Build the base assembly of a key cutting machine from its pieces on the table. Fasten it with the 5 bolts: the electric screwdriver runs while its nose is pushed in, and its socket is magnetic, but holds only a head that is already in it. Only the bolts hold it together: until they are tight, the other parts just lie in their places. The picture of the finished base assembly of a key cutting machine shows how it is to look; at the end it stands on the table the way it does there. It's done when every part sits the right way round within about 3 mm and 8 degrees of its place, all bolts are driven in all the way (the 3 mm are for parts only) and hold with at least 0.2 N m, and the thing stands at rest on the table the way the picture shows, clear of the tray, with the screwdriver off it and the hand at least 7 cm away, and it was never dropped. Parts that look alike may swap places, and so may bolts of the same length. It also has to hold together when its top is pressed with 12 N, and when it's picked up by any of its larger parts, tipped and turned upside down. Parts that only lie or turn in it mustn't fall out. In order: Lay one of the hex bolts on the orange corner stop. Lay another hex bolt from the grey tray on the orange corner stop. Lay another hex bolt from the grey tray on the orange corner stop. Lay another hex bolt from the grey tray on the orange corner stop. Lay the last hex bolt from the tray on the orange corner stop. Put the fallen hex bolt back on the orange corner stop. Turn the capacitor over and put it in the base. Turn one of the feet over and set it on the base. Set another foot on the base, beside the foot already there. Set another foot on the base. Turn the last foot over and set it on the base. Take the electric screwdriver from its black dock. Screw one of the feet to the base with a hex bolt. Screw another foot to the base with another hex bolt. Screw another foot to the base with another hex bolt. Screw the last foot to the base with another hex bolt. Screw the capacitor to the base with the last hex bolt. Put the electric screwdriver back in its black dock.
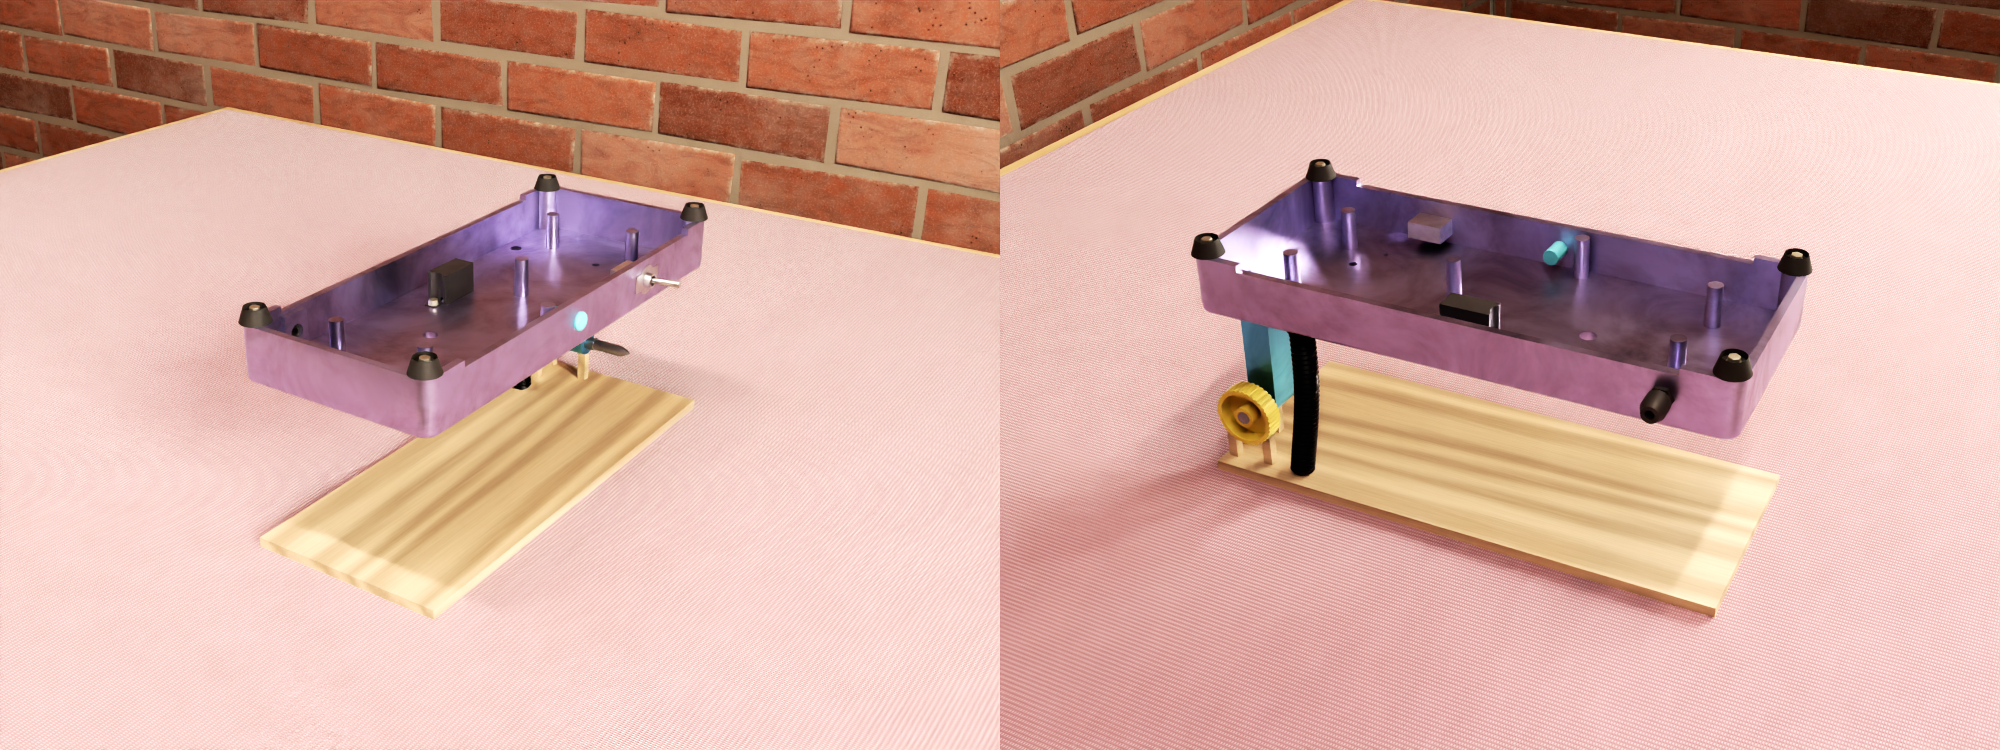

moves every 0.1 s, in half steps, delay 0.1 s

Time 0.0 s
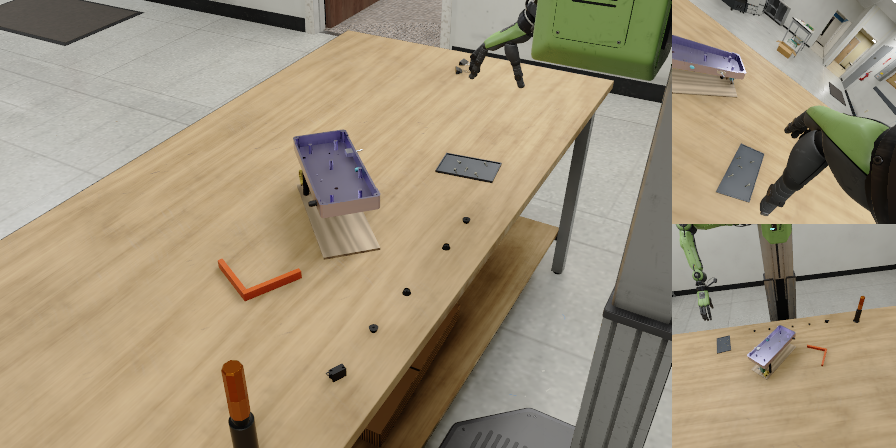C535 R588670629499600500415499553096t515488623i521606624m504606625r487607622e650564599

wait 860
Rm500498500
Ri498500500m500481499r500489501
Ri496500500m500456485r500458494
Ri495500500m502446462r502437467
Rm502461457r503452448
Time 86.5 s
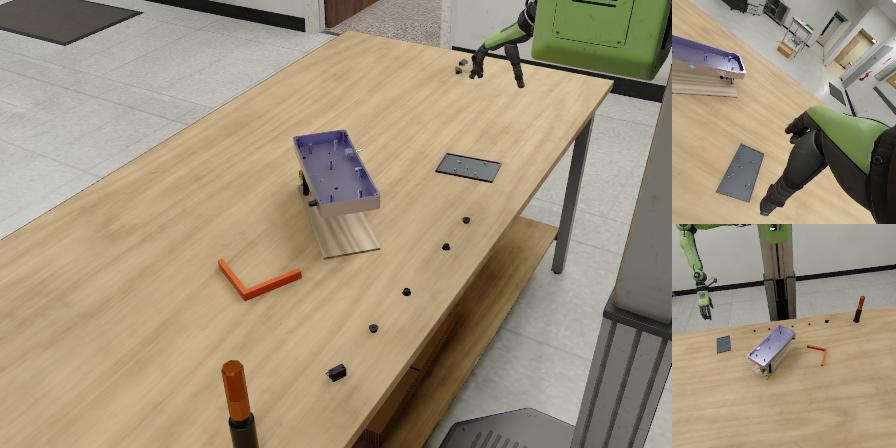C535 R588670629499600500415499553090t515488623i519605624m504581622r487588622e650564599

Ri498500500m502485471r502481459
Rm501496488r501497481
Rm500499494r500499493
Rm500500496r500500495
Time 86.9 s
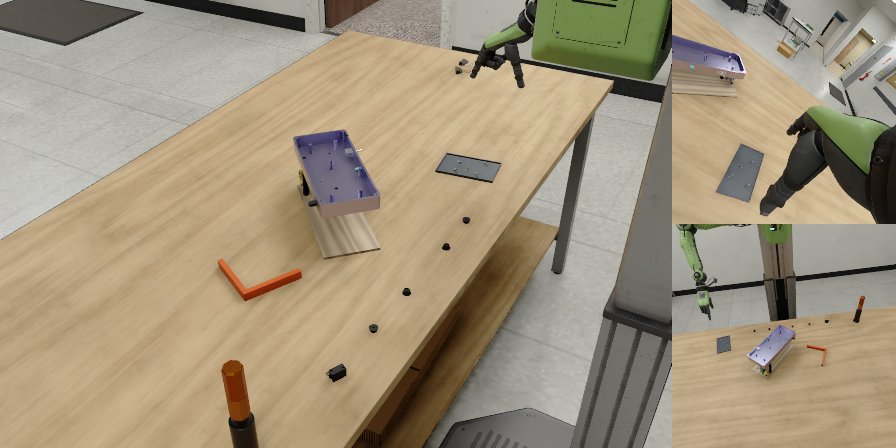C535 R588670629499600500415499553072t515488623i515605624m506544579r490540571e650564599

hold
hold
hold
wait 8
R500510500e500510500
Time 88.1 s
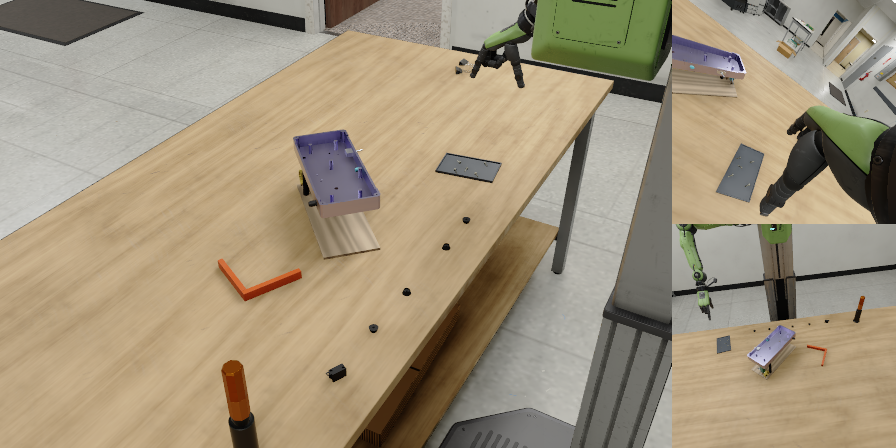C535 R588670629499600500415499553072t515488623i515606624m506544575r490540566e650564599

R500524500e500526500
R500540500e500540500
R498550499e500550500
R497560501e497560501
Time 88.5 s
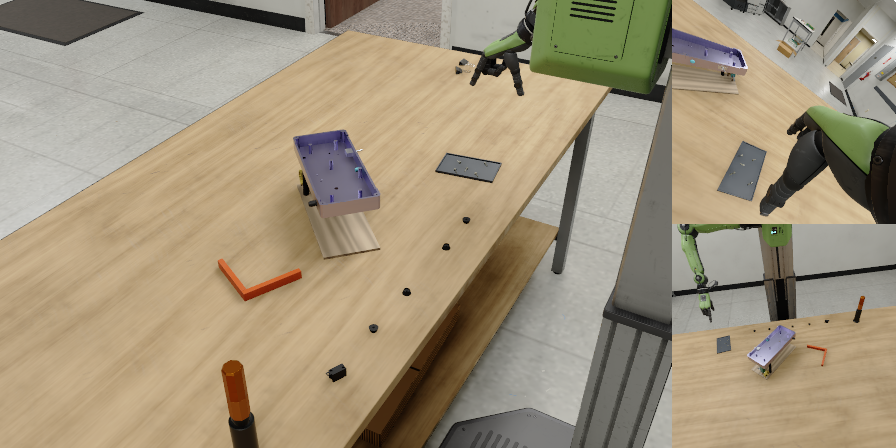C535 R588677629499600500415499553072t515488623i515606624m506544575r490540566e650569599

R497564501e497564503
R495566502e492566505
R490566503e488562508
R488560504e483556511
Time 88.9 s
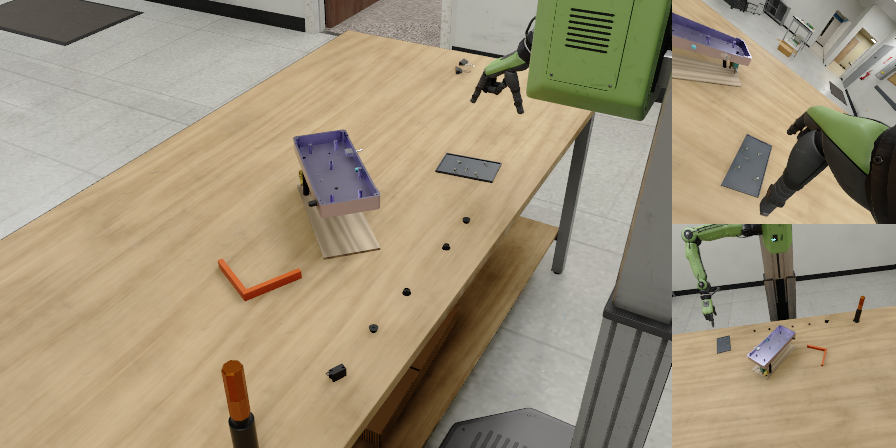C535 R589688628498600500415498553072t515488623i515606624m506544575r490540566e652581598

R487548506e482542513
Re483526511
R492514504
hold
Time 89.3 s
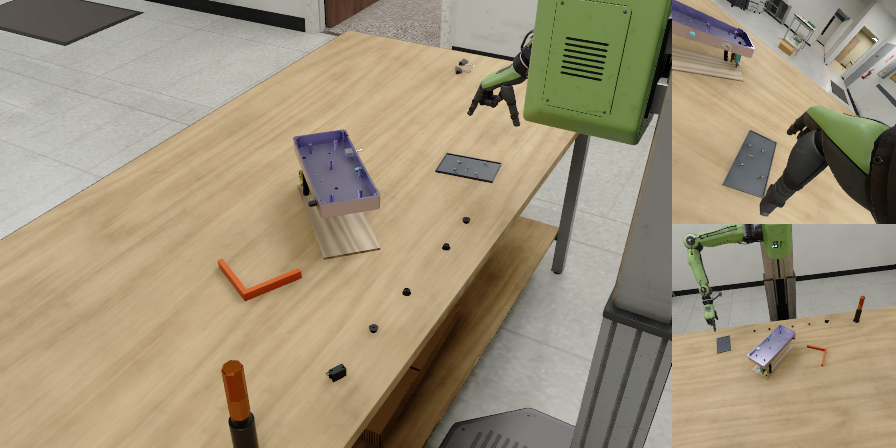C535 R588695629499600500415499553072t515488623i515606624m506544575r490540566e650589599

hold
hold
hold
hold
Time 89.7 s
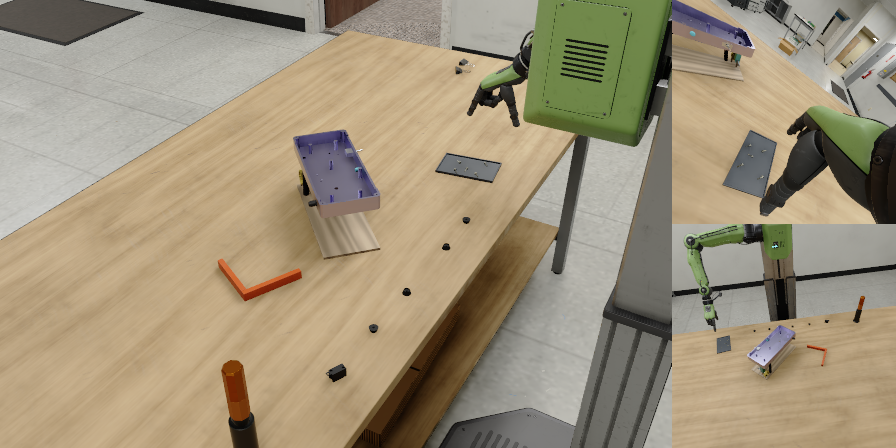C535 R588695629499600500415499553072t515488623i515606624m506544575r490540566e650589599

hold
hold
R500498500500498500500t500505501i500496501
R498498499497492501500t500512502i500489502
R497496501496486500500t500513501i500487501
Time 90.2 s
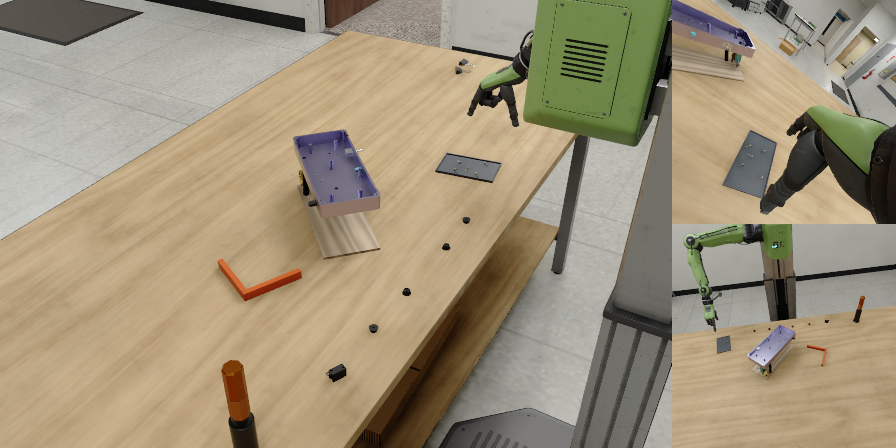C535 R588695629499600500414499552067t515491624i515602625m506544575r490540566e650589599

R499492504493478502500t500511498i500487495
R500488513494478504500t500510492i500489489
R506482536498490506500t500512485i501488483
R513478558502504507500t501510485i501490488
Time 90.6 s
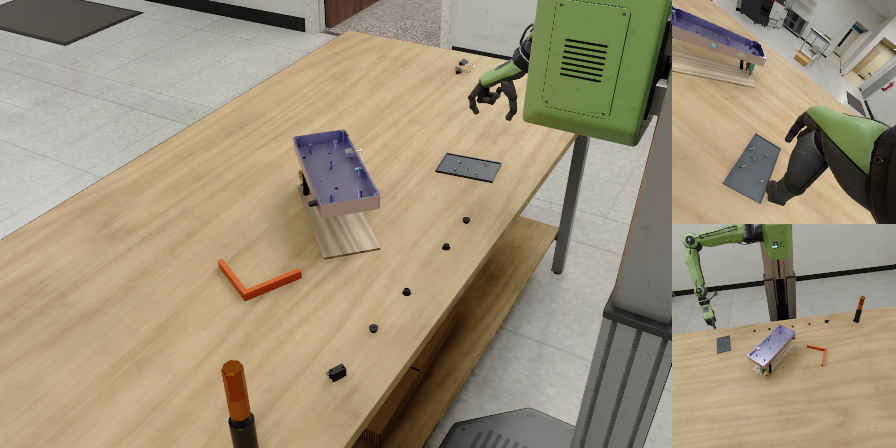C535 R588693631497600495408499539040t516508620i516583617m506544575r490540566e648587600

R514482565505520508500t501511490i501490494
R516488561507530509500t501511496i501490499
R518492554507534509500t501509499i502488500
R518496549508534507500t501509499i501489500
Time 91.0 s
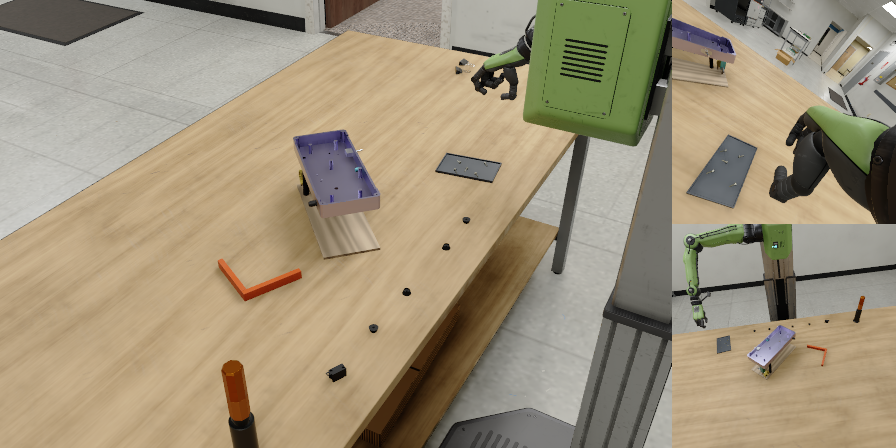C535 R591690645490600500416492553019t517522607i517569608m506544575r490540566e650589599

R519496546508534507500i500495500
R520498544507536509500t500504500i500497500
R523500541507536509500
R525502537505534508500t500500498i501494497m500500498r500500499
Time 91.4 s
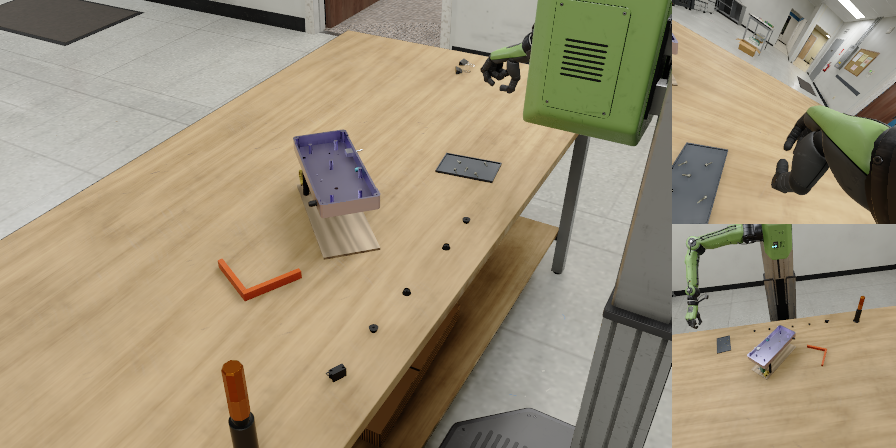C535 R595689655485598509434483573007t517530607i518561608m506544575r490540566e654594596

R523502534505534508500t501506496i502489494m500500497r500500497
R524502532505534508500t501510495i502488493m500500497
R526504529504534508500t501508497i501494497m500500497r500500497
R526504527503534510500t499498503i498509505m500500502r500500502
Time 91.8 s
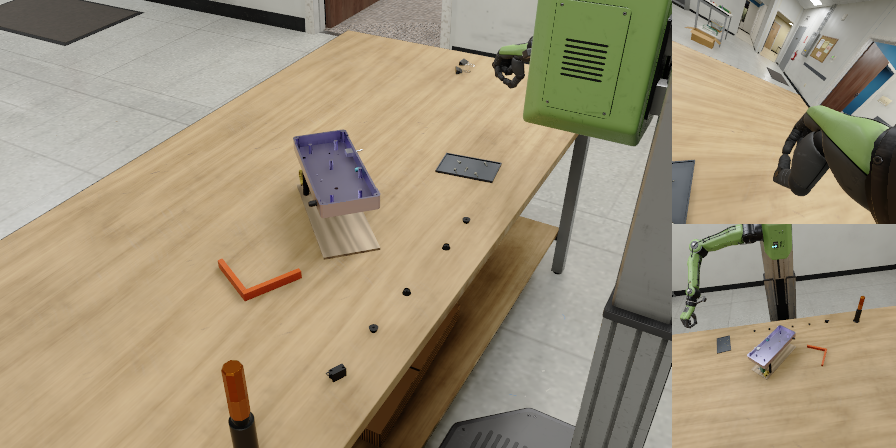C535 R600689663482597516456477587000t518537603i520550602m506543571r490540563e657601593

R527504525503534510500t499496504m500500502r500500503
R528506523503534510500m500500502
R529508519503534510500m500500502
R529512515503536510500
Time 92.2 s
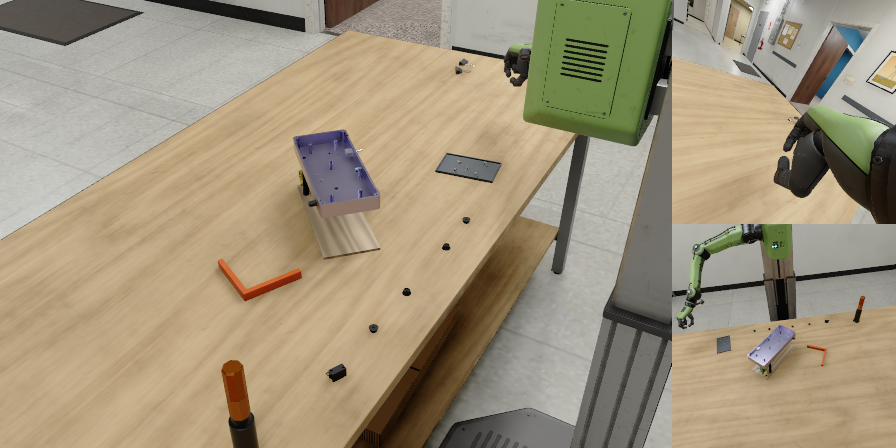C535 R606691669480595523482473595002t517534606i518560608m506543573r490540566e658606590

R527512512503536510500
R526514510503534510500
R525516507500534511500
R526516505500534511500
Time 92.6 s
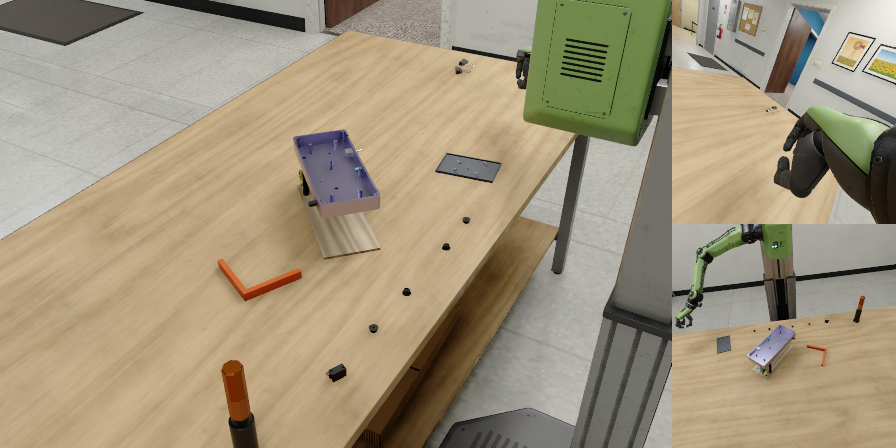C535 R612694671480593530510472595003t517534606i518560608m506543574r490540566e658613587

R525518503501534509500
R523520500501534509500
R520520497500534511500
R519520494500534511500
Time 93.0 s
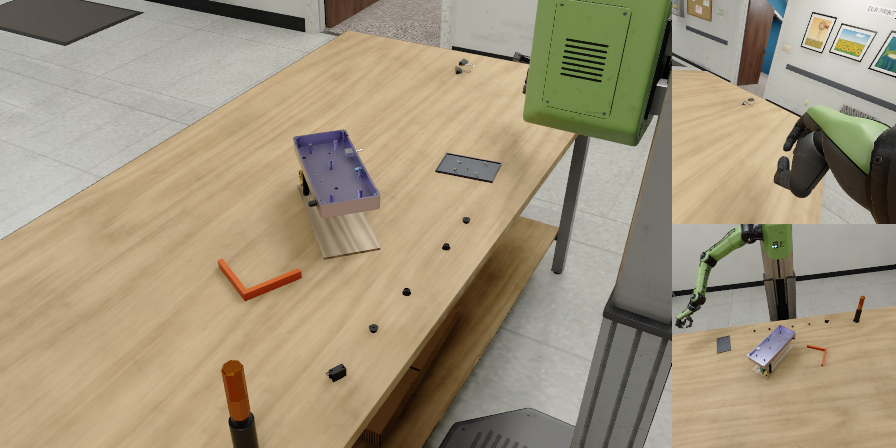C535 R618698672481592535536474589003t517534606i518560608m506543574r490540566e657621584

R519522490499534508500
R516524487499534508500
R513526483498534510500
R512528479498534510500
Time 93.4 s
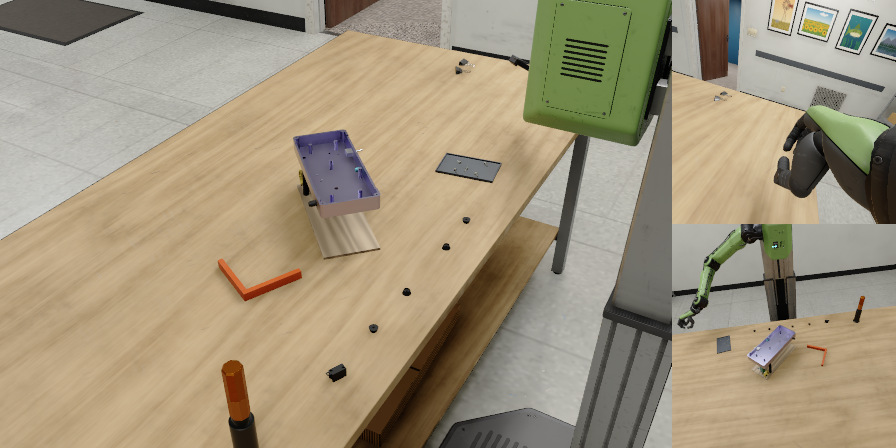C535 R621703670483591539560478577003t517534606i518560608m506543574r490540566e654628581

R511530476497534507500
R508530473497534507500
R503530469497536507500
R498530465495536507500
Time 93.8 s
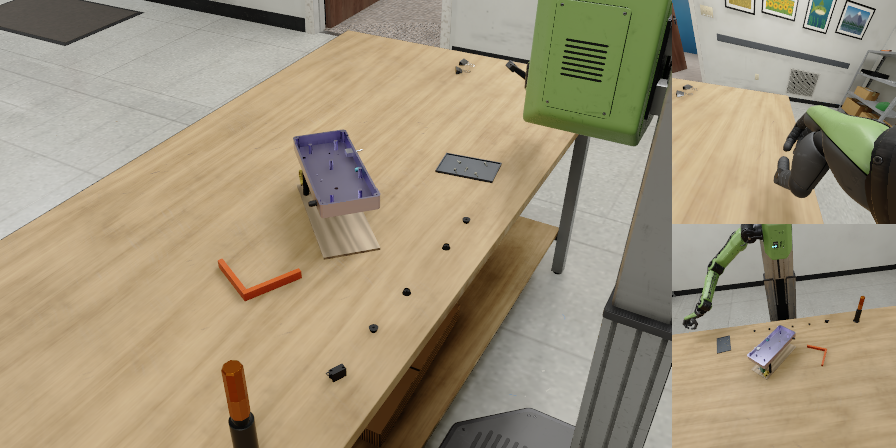C535 R623710665488591541579484559003t517534606i518560608m506543574r490540566e650635578

R494530464495534507500
R491530460495534507500
R486530456493534506500
R481528453493534506500
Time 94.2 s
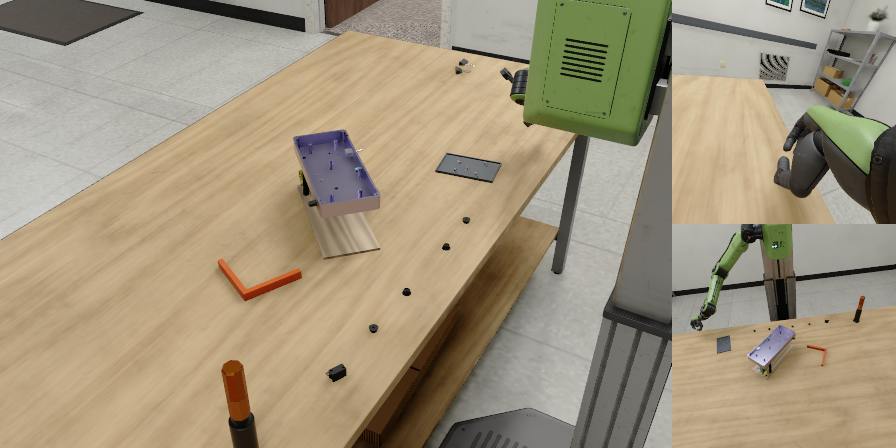C535 R622717656493591540593491536003t517534606i518560608m506543574r490540566e644643575

R476528449492536504500
R473528447492534504500
R469524446492532504500
R468520448491530501500
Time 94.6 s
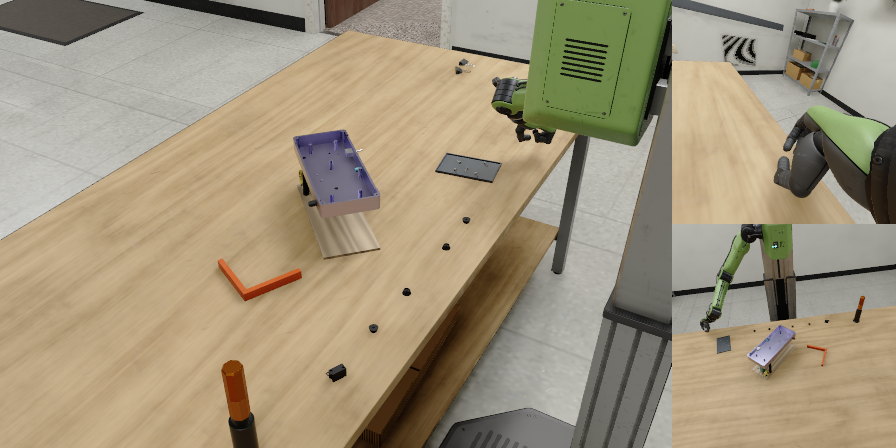C535 R617723645500593536599496511003t517534606i518560608m506543574r490540566e635649572

R469518452491528501500
R471516457492524499500
R475510465494518500500
R481506471496512500500
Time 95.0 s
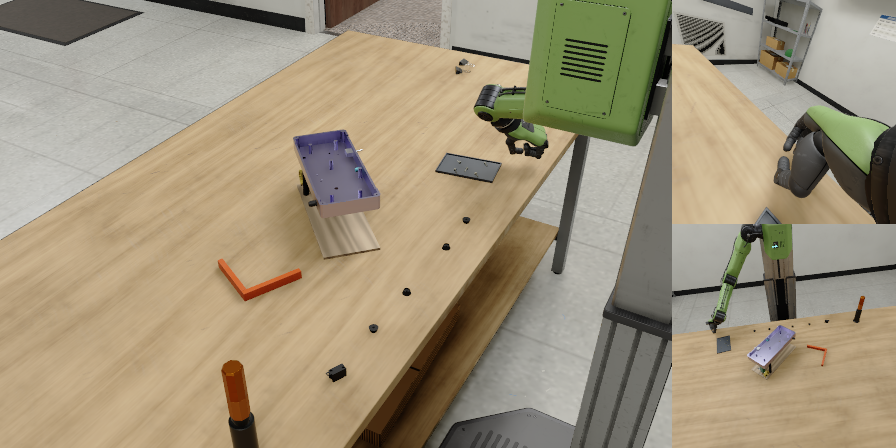C535 R611726635506595529600496491003t517534606i518560608m506543574r490540566e627654570

R488504485498506499500
R496502494498502499500
hold
hold
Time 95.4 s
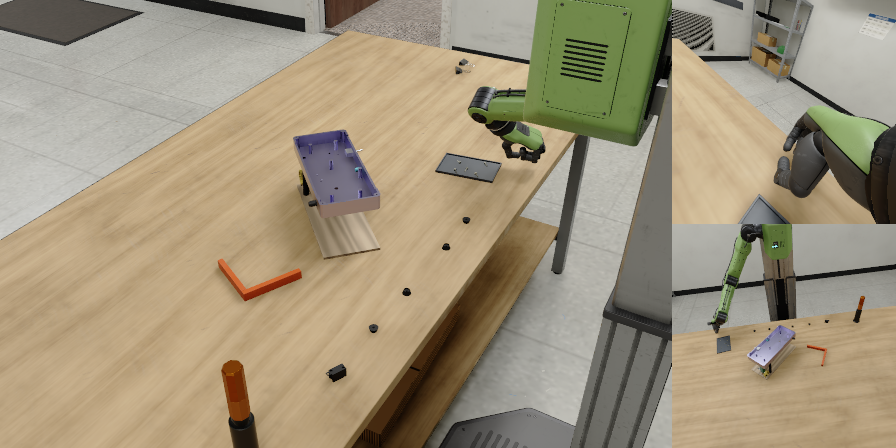C535 R609727631508596527599496487003t517534606i518560608m506543574r490540566e624655569

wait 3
B500500501
R494498500 B500500511
R476496502499496504500 B500500528
R455492500497490507500 B500500542
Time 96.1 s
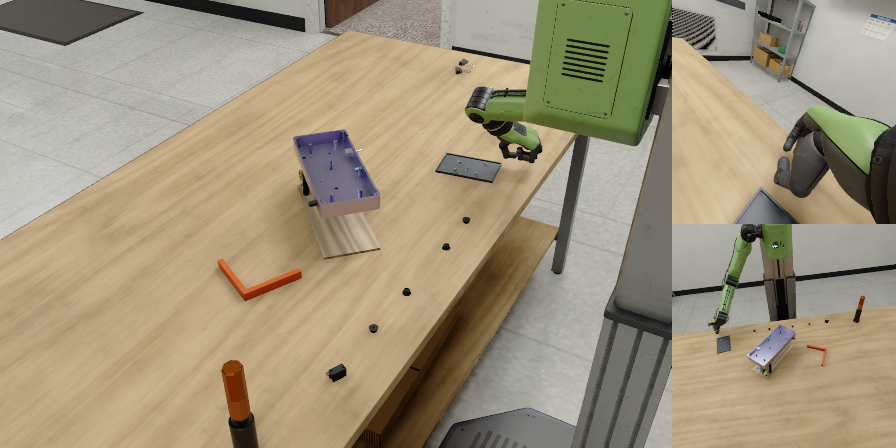C535 R605727632506596527599497490003t517534606i518560608m506543574r490540566e623655569

R453490500495490507500 B500500545
R473494498 B500500536
R508502501501502498500 B500500517
R539508504504508495500
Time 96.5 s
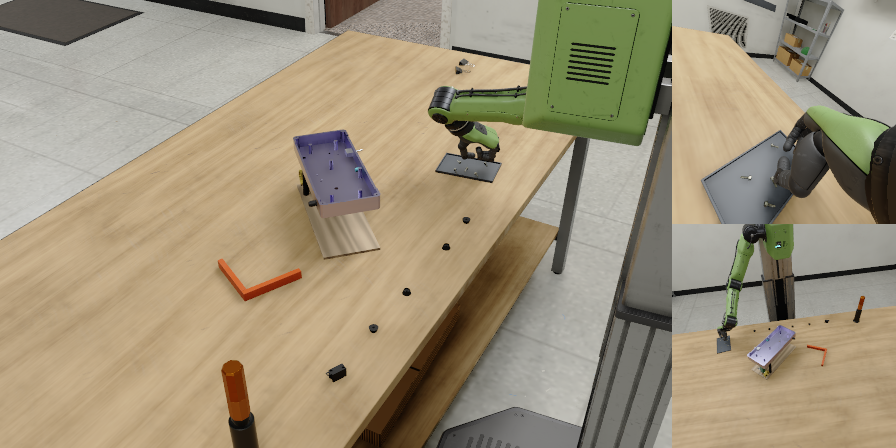C535 R579726630498597525600500507003t517534606i518560608m506543574r490540566e609656571

R547508505507508494500
R533506504504506495500
R515502501
hold
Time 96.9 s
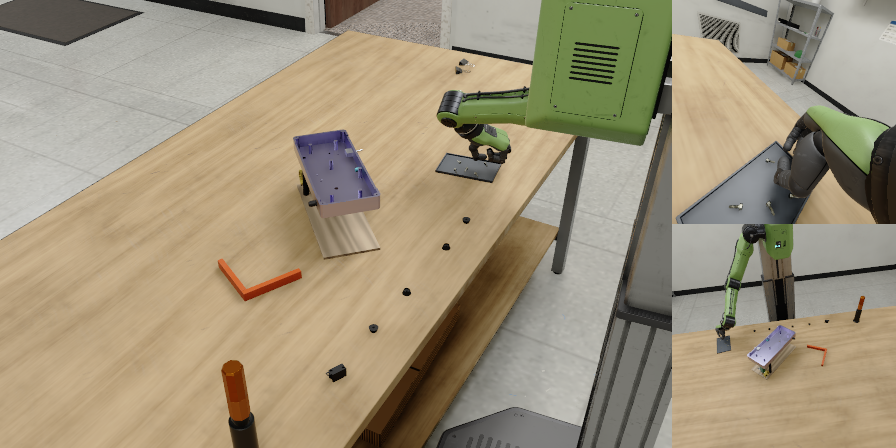C535 R588727631503596528600496501003t517534606i518560608m506543574r490540566e611655571

hold
hold
hold
R500500500
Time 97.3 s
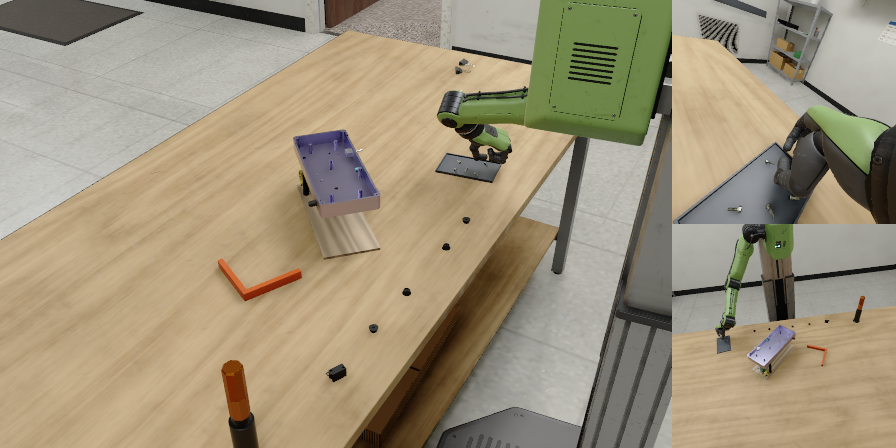C535 R588727631504596528600496501003t517534606i518560608m506543574r490540566e611655571

hold
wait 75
R499504502
R498508506499498502500
R496510505
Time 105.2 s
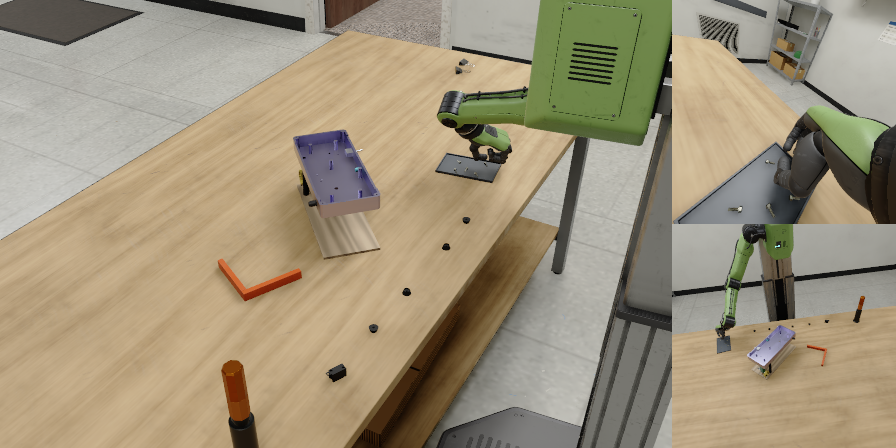C535 R588727632504596528600496501003t517534606i518560608m506543574r490540566e611655571

R496510505499500502500
R496510505499500502500
R498508506
R500508504499498502500
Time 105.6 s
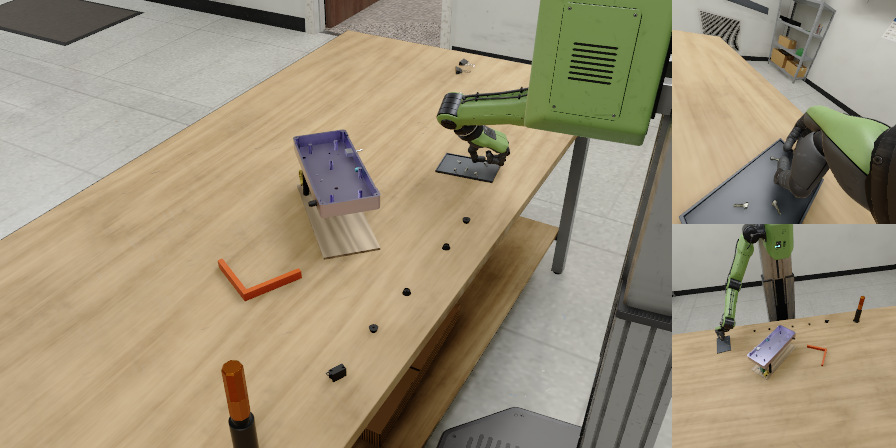C535 R587730633502596527600498502003t517534606i518560608m506543574r490540566e609655572

R500510504
R500510504497498501500
R498508506
R498508506
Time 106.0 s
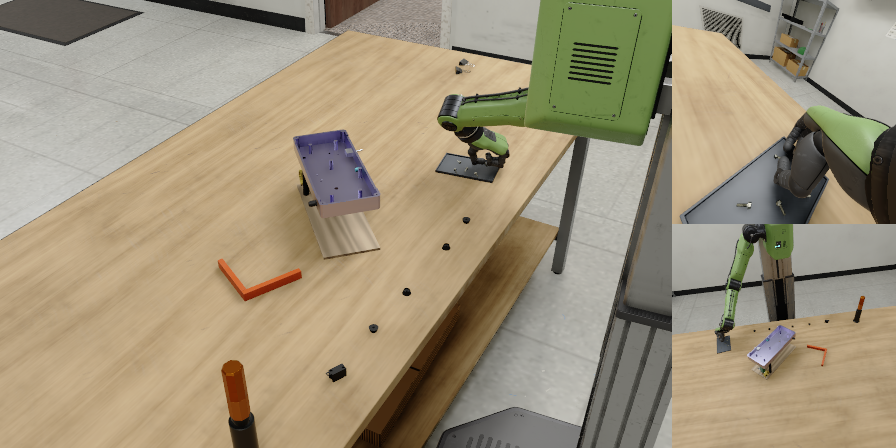C535 R587732634501597526600499503003t517534606i518560608m506543574r490540566e608655572

R499508504499500502500
R501506503
hold
R500500500500502500500
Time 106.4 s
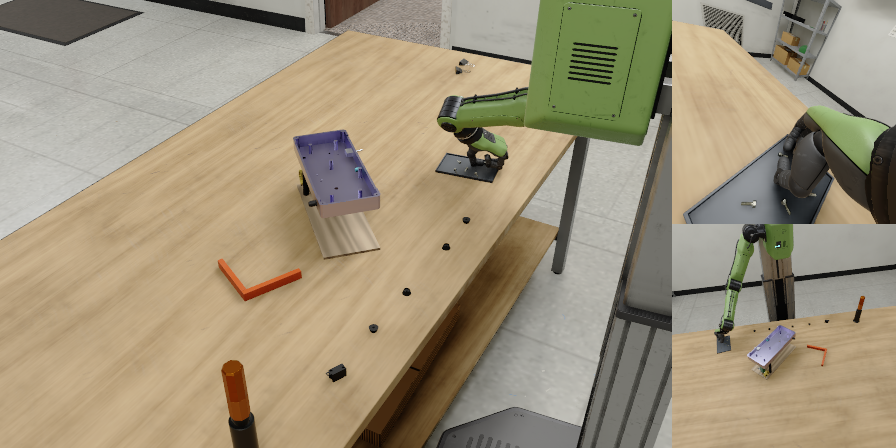C535 R587734635500597525600499503003t517534606i518560608m506543574r490540566e606655572

R500502500
R500504500500502500500
hold
R498504499500502500500
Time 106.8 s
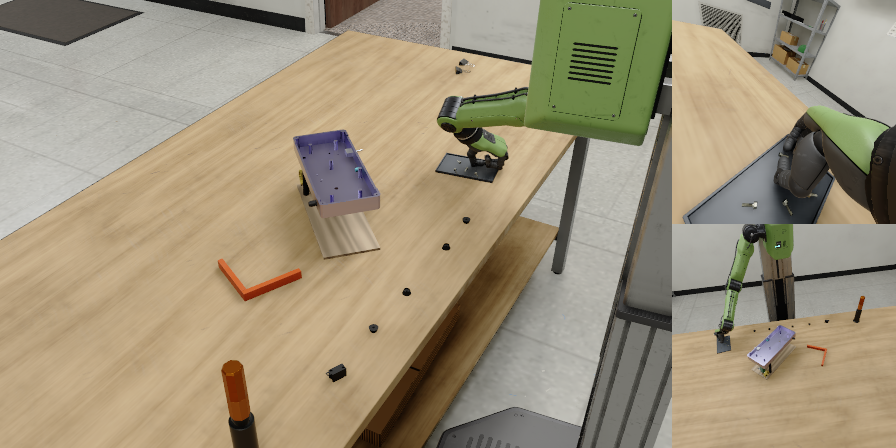C535 R587734635500597525600499502003t517534606i518560608m506543574r490540566e605655573

hold
R500506500500502500500
hold
R500500500
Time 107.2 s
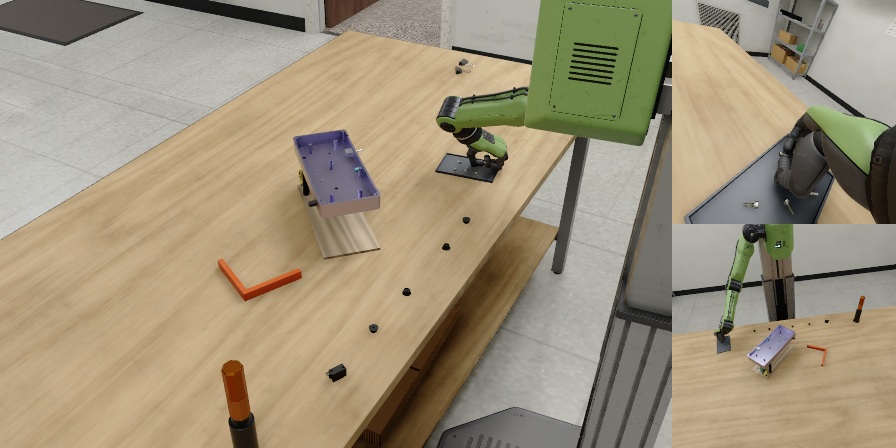C535 R587734635500597525600500501002t517534606i518560607m506543574r490540566e605654573

R500500500500498500500t501499501
hold
hold
Rt500499501i500501501
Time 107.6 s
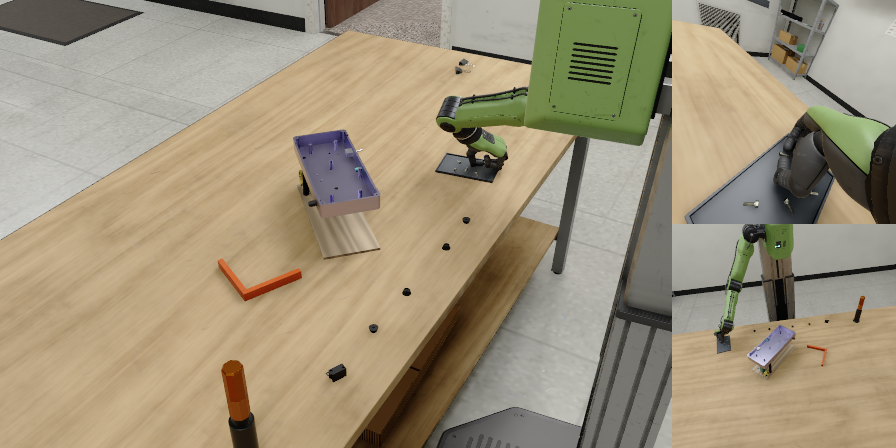C535 R587734635500597525600500501002t518534606i518560608m506543574r490540566e605655573

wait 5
R500504500
Rt499503500i500496500
R503506499t499504500i500495500
hold
R500504500i500496500
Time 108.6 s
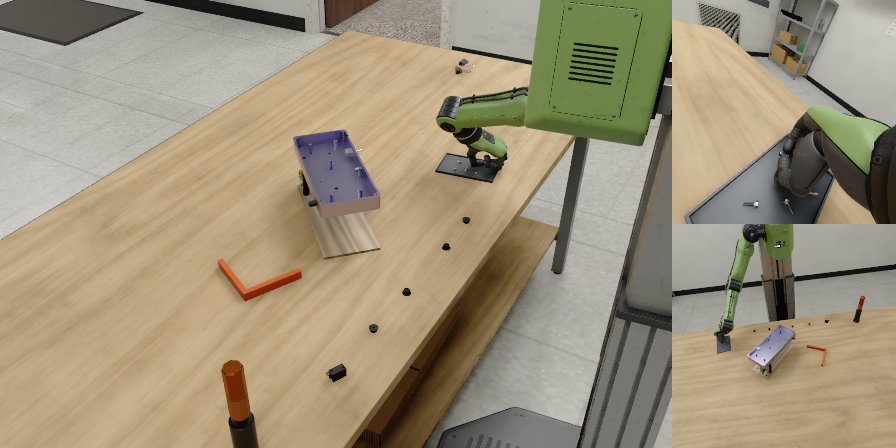C535 R587734635500597526600500501000t517536606i518557607m506543574r490540566e605655573

R500504500i500496500
Rt500501500i500496500
Rt500503501
hold
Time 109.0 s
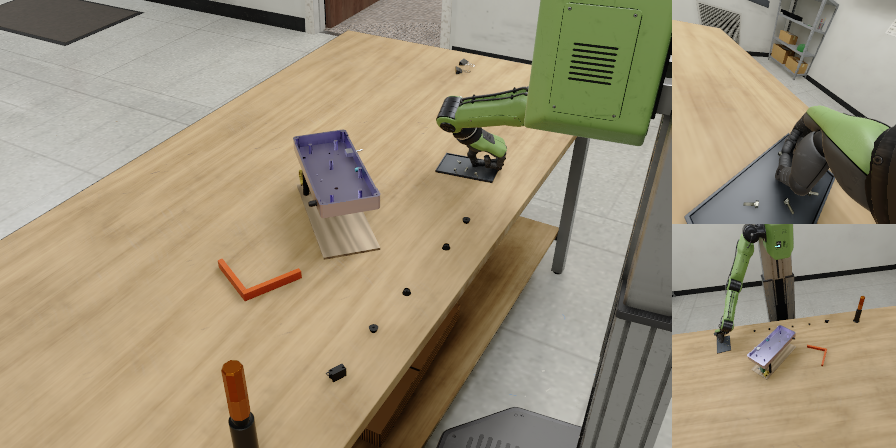C535 R587734635500597526600500501000t517539606i519553607m506543574r490540566e605655573

Rt501500500m500500499
Rt501501498i501497498m500500497r500500497
hold
Rt500502499m500500497r500500497
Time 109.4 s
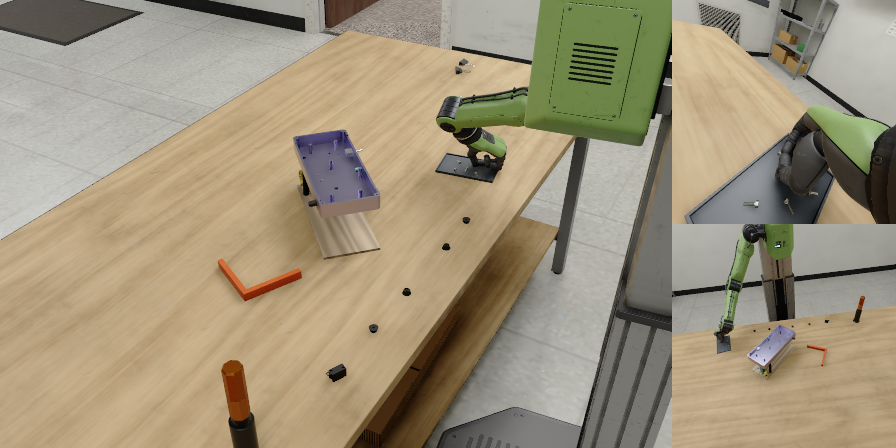C535 R587734635500597526600500501000t518539606i519552607m507543573r490540565e605655573

Rm500500497r500500497
Rm500500497
Rm500500497r500501498
Rr500501498
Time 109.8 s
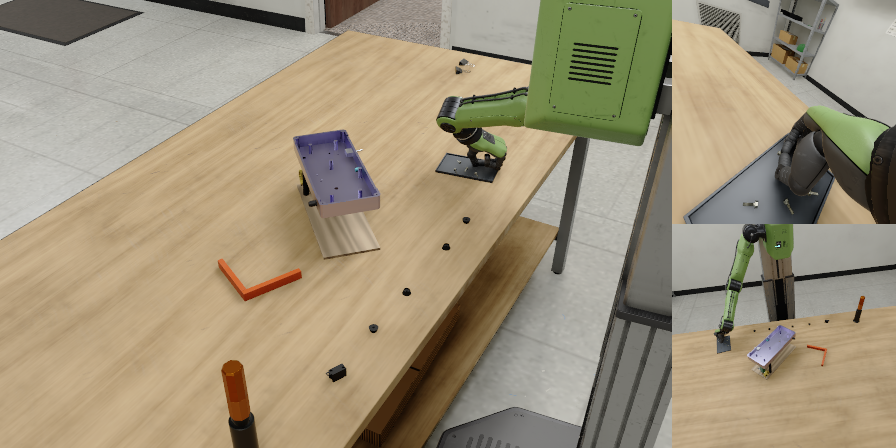C535 R587734635500597525600500501000t518539605i520552607m507543569r490540561e605655573

Rm500501498
Rr500501499
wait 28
R505492504503498499500
R509482510503492499500
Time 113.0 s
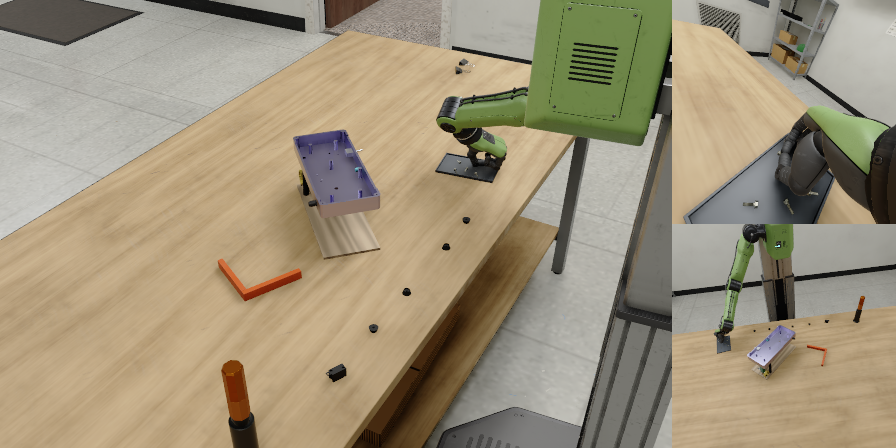C535 R587734635500597525600500501000t518539605i520552607m507544566r490542559e605655573

R522482527506484500500i500497499
R536490541508478501500
R541496551508472501500
R543496557508468501500
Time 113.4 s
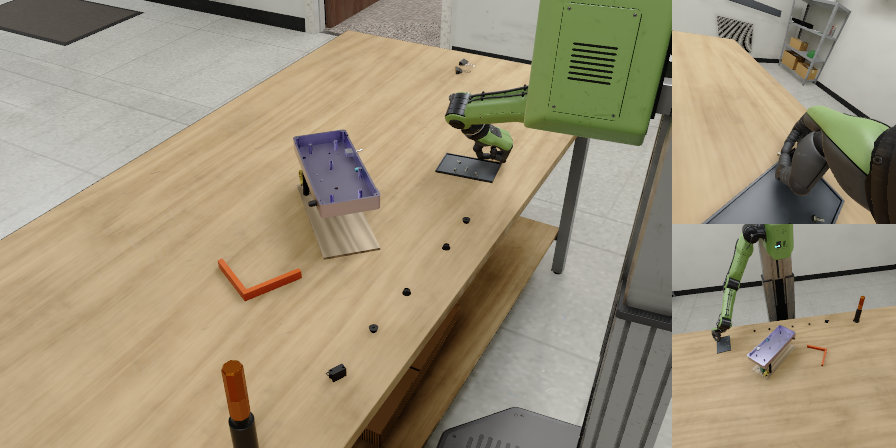C535 R592731641497595530599499512000t518539606i519552608m507544566r490542559e612653574

R542494554510466502500
R539492549508466501500
R536488546509466499500
R533484544509466499500
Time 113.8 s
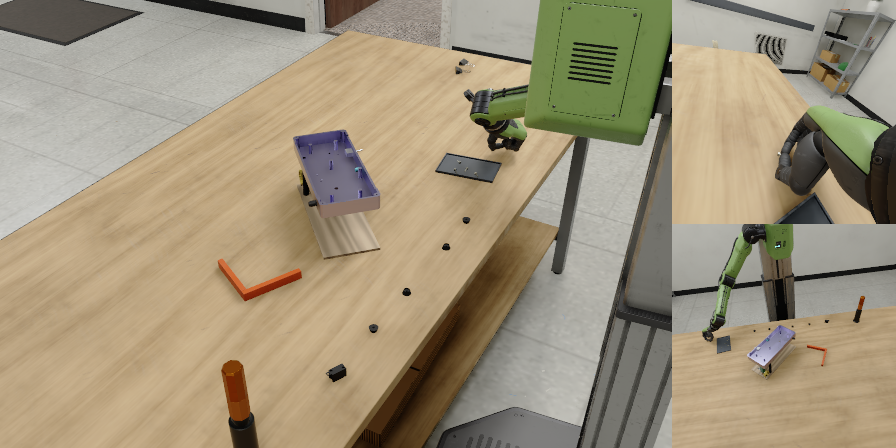C535 R600730653489593534593498536000t518539606i519552608m507544566r490542559e622649576

R529482543507466498500
R526480539506466496500
R522480534506466496500
R520480531505466498500
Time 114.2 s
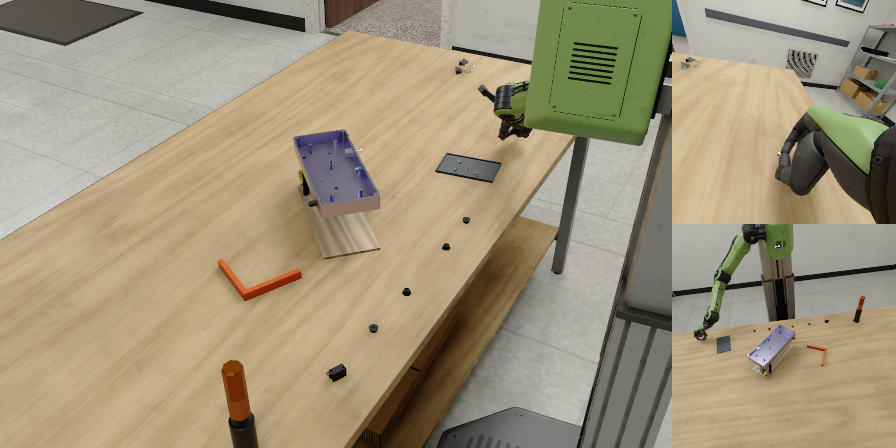C535 R606727662482592535580494559000t518539606i519552608m507544566r490542559e630644579

R520478527505466498500t500503499
R517476523504466495500
R514476520504464495500
R510476519504464495500
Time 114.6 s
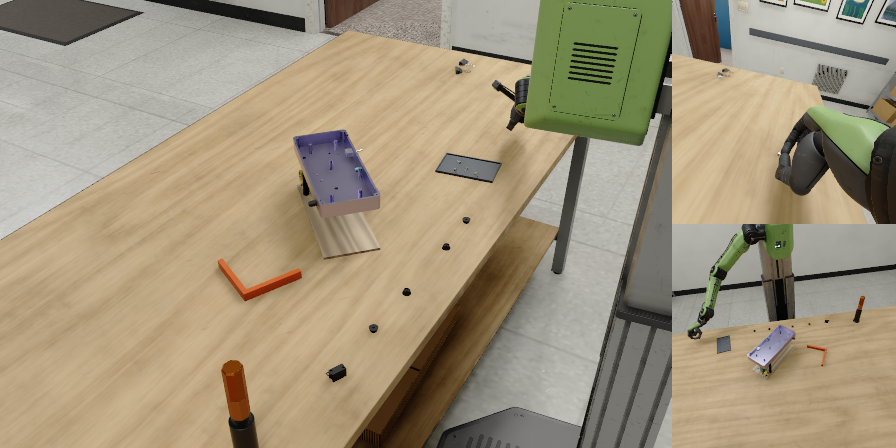C535 R610722668475591532562489578000t517539606i519551608m507544566r490542559e637638581

R507476515502466494500
R504476512501466496500
R503476510501466496500
R504476508502466494500
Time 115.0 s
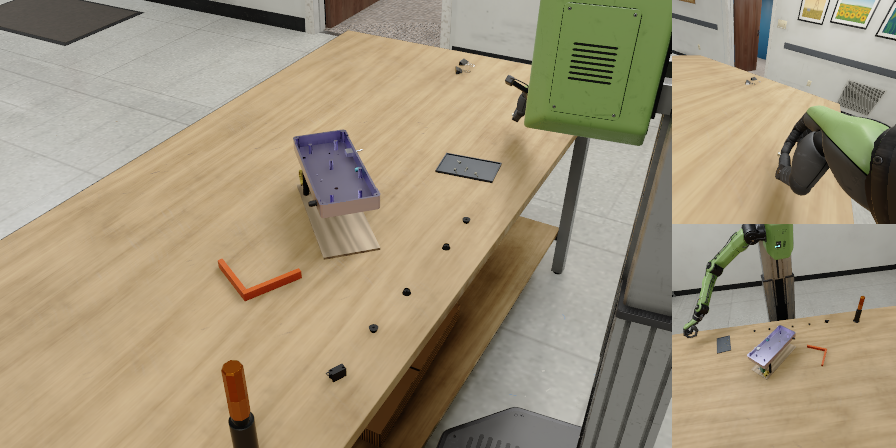C535 R612717671471592527538486591000t517539606i519551608m507544566r490542559e642631584

R501478503500466494500
R500478500500466496500
R499478497500466496500
R498478495500466496500
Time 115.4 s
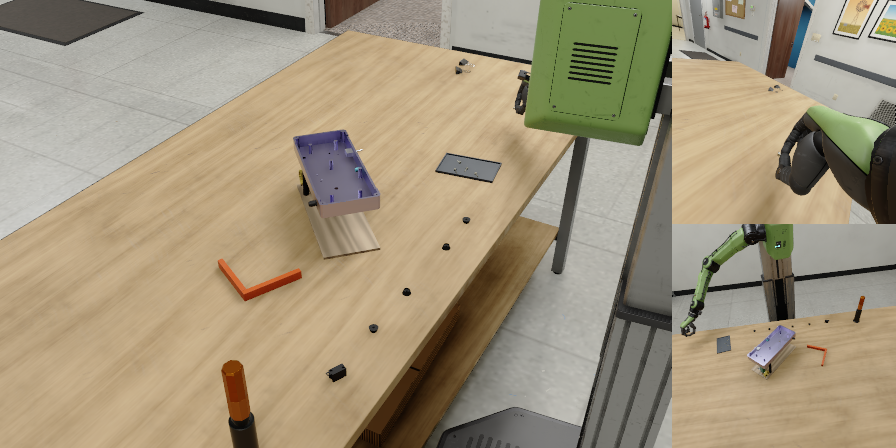C535 R612712671469593519513484598000t517539606i519551608m507544566r490542559e646625586

R496478492500466496500
R496478488498466495500
R497478486498466495500
R496478483498464495500
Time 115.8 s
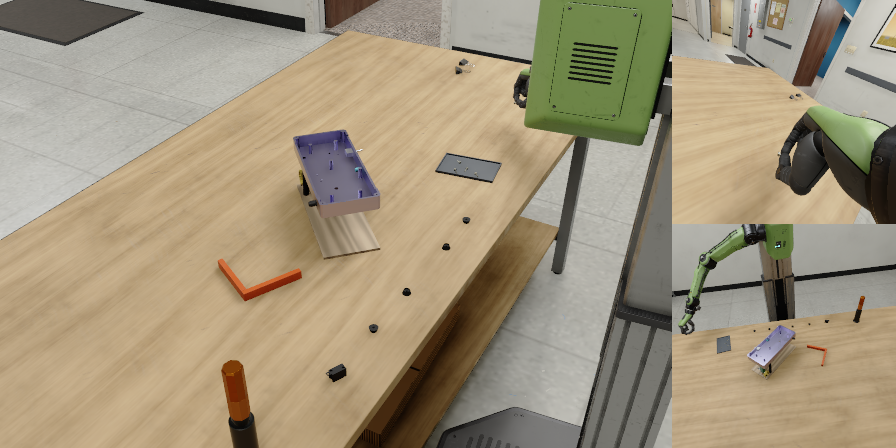C535 R612708669468594510486485598000t517539606i519551608m507544566r490542559e647618589

R496480482497464497500
R495480479497466497500
R496480477495466496500
R497478473495466496500
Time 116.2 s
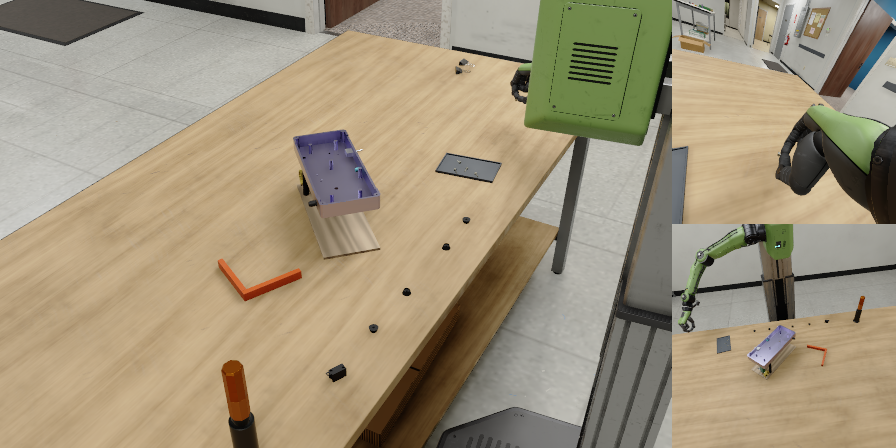C535 R611703665470595500460488591000t517539606i519551608m507544566r490542559e648612591

R499478474495466496500
R498476471494466498500
R497476469493466497500
R499476468493466497500
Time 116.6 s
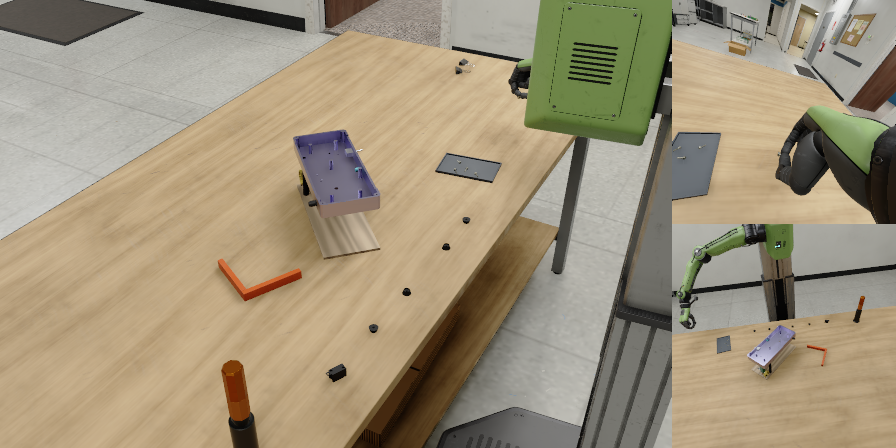C535 R611699659474596489437492578000t517539606i519551608m507544566r490542559e647606594

R500476466492466499500
R501476464492466499500
R501476462490466498500
R501476462490466498500
